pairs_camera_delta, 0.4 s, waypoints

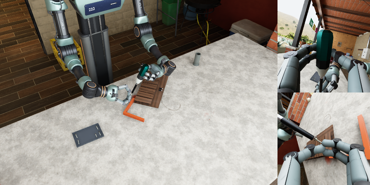R -45 19 1201, 89 14 44, -18 98 5, 0, tips 0 -5 128, 12 5 129, -12 4 130. L 25 -103 1098, -65 18 -74, -62 -69 38, 27, tips 0 23 145, 12 -21 147, -12 -22 146. Base. Camera 964, 0 -71 -70

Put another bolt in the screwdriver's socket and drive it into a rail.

R: position x=+1 y=-3 z=-2 grip=+1 thumb thumb_x=+0 thumb_y=+2 thumb_z=-1 index index_x=+0 index_y=-1 index_z=-1 middle middle_x=+0 middle_y=-2 middle_z=-1 | L: position x=+0 y=-1 z=-1 rotation rx=+0.0 ry=+0.0 rz=+0.0 grip=-15 thumb thumb_x=+0 thumb_y=-26 thumb_z=-11 index index_x=+0 index_y=+24 index_z=-10 middle middle_x=+0 middle_y=+22 middle_z=-9 | base forward=+0 left=+0 turn_left=+0.0
